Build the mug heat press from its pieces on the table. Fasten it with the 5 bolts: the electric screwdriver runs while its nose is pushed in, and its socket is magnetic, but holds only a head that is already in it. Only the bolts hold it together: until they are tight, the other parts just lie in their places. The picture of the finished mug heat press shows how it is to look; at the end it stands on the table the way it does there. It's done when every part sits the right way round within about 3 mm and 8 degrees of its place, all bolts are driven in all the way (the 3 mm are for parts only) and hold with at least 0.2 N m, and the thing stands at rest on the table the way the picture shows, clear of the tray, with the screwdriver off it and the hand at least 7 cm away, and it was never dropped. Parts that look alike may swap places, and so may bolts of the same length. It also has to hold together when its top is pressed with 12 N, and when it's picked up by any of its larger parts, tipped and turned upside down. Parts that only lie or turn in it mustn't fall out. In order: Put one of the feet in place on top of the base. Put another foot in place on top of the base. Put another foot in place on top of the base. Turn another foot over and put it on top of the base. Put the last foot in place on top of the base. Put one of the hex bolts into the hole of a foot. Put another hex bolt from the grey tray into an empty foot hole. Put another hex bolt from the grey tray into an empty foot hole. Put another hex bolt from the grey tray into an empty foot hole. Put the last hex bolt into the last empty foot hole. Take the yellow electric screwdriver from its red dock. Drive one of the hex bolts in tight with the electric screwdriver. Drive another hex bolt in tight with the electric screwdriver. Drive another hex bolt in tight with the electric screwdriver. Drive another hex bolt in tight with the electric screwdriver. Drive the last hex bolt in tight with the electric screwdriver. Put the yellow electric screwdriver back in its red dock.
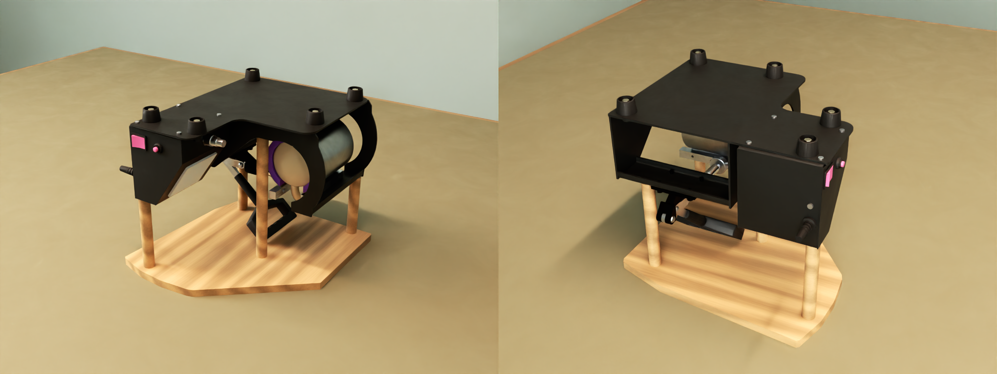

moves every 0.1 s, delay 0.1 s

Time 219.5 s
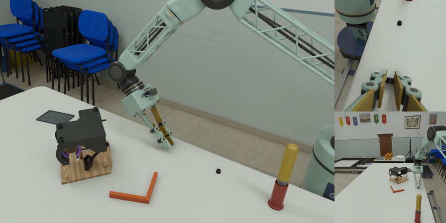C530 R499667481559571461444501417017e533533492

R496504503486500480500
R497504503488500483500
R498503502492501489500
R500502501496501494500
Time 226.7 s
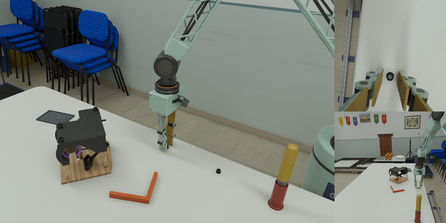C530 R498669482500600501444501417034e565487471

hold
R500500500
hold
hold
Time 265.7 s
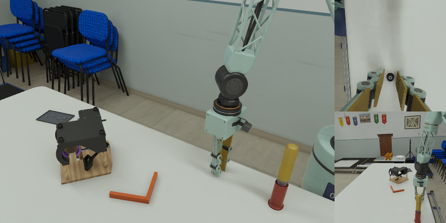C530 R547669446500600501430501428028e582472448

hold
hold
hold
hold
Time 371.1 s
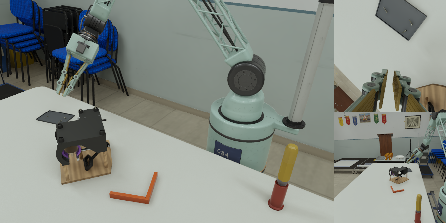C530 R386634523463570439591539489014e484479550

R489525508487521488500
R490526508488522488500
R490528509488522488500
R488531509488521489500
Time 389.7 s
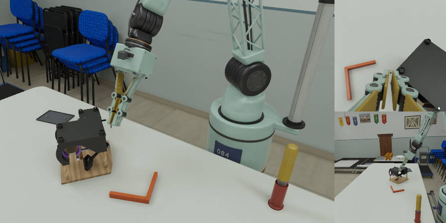C530 R455621449471585456417501556006e540449504

R481502502498500498500
R479506503
R483508502
R491506501
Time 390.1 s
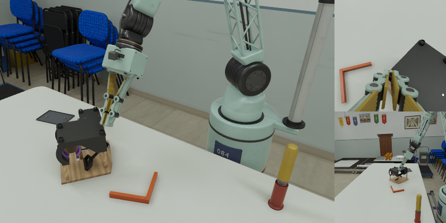C530 R447623450474585455417504556006e532452504

R497503500
R500502500
R500502500
R500501500
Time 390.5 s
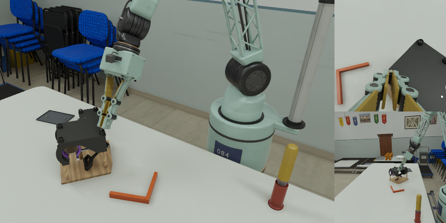C530 R447625450473585455417504556006e530452503

R500501500
hold
hold
hold
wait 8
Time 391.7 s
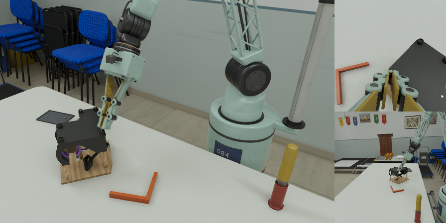C530 R447625450473585455417503556006e530452503

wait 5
R500500500500500499500
R500500500499500497500
R500500500499500496500
R500501500
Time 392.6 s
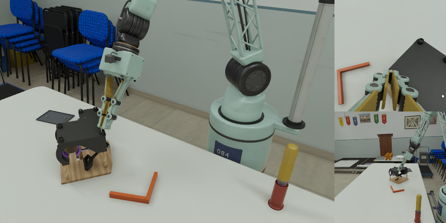C530 R446625450476586454418507556006e529453504

R500501500499500499500
R500501500
R500501500499500500500
R501501500500500499500
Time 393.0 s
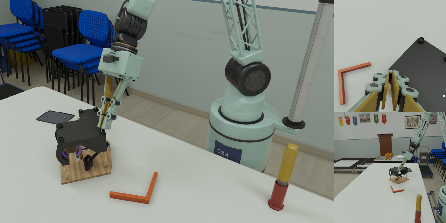C530 R447625450476585453418508556006e528453504

hold
R500500500501499500500
R500500500502500501500
R500500500501500501500
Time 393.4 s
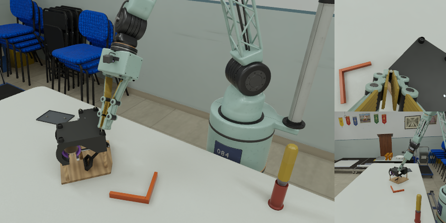C530 R447625450477586454417507556006e528453503

R500500500500500502500
R499501500498500503500
hold
R500501500498500501500
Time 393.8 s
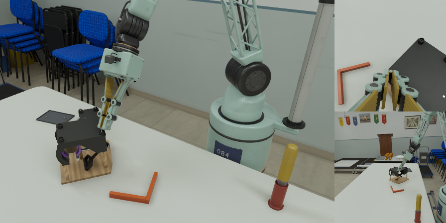C530 R447626450474585453417506556006e528453504

R500501500497500499500
R500501501498500498500
hold
R500500500501500498500
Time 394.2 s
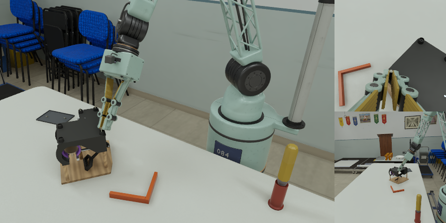C530 R447626450476584451417508556006e527453504

R499500500502500499500
R500501500
R501501500501500501500
R500502500500500501500
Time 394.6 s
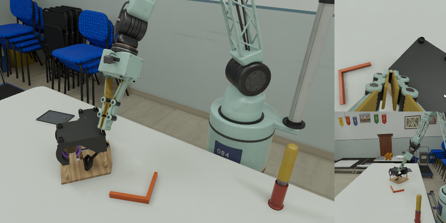C530 R447626450476585453417508556006e527453504

hold
R500501500
hold
hold
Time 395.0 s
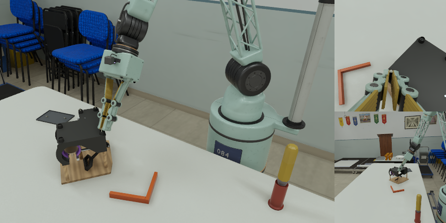C530 R447627450476585453417507556006e527453504

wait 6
R500500500500500500507
hold
hold
hold
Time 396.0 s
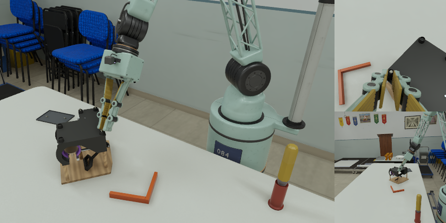C530 R447626450476585453417507556013e527453504

hold
hold
hold
R500497500
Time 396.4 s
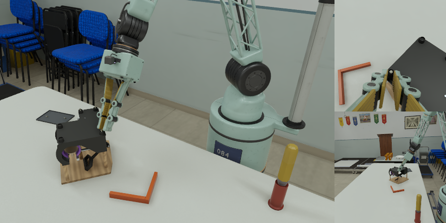C530 R447626450476585453417507556013e527453504

R500493500
R500488500
R500486500
R500488500
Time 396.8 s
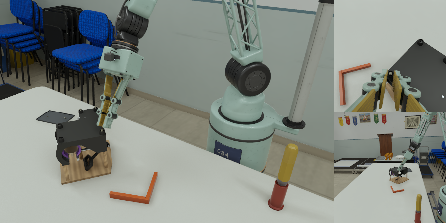C530 R447622450476585453417507556014e531452505

hold
hold
hold
hold
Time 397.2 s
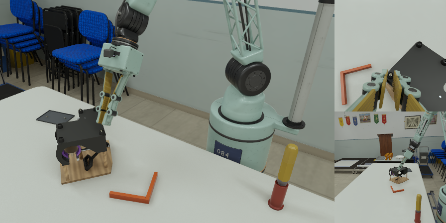C530 R447621450476585453417507556014e533451505

hold
hold
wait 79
R500499500
R496494504500501501500
